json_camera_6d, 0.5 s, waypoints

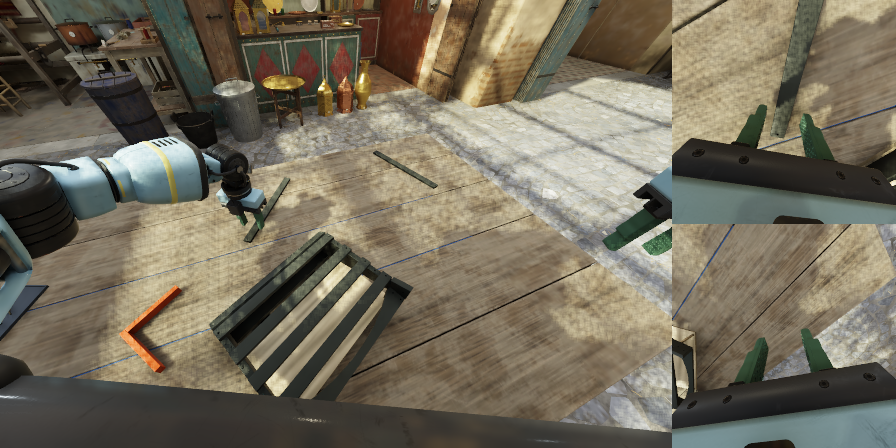R 461 30 345, 0 66 75, 99 12 -11, 46. L -249 -4 669, 0 66 76, 97 19 -16, 46. Base. Head 4 49. Camera 536, 0 -66 -75
{"right": {"position": [0.461, 0.030, 0.345], "rotation": [0.163, -0.742, 0.651, 0.987, 0.121, -0.110], "gripper": 0.046}, "left": {"position": [-0.249, -0.004, 0.669], "rotation": [0.251, -0.731, 0.635, 0.968, 0.191, -0.163], "gripper": 0.046}, "base": [0.000, 0.000, 0.000], "head": [0.071, 0.852]}

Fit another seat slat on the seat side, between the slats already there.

{"right": {"position": [0.461, 0.031, 0.345], "rotation": [0.163, -0.742, 0.651, 0.987, 0.121, -0.110], "gripper": 0.046}, "left": {"position": [-0.248, 0.006, 0.689], "rotation": [0.250, -0.731, 0.634, 0.968, 0.190, -0.162], "gripper": 0.046}, "base": [0.000, 0.000, 0.000], "head": [0.071, 0.852]}
